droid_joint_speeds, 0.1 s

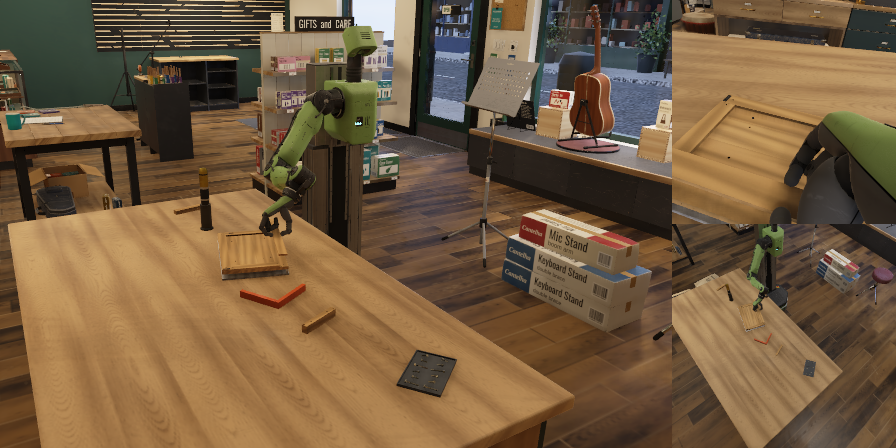R joints 19 43 85 -89 107, 522 -567 62, 43 -13 -89, -29 -96 0, 12, tips 17 27 107, 17 64 108, 6 45 63, -10 43 56. Torso joints 620. Base. Camera 2135 -1277 750, -81 47 -34, 50 87 1

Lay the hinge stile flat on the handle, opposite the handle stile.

[0.00, -0.09, -0.18, 0.19, 0.01, 1.00, 0.000, 0.000, 0.000, 0.000, 0.000, 0.000, 0.000, 0.000, 0.000, 0.000, 0.000, 0.000, 0.000, 0.000, 0.000, 0.00]
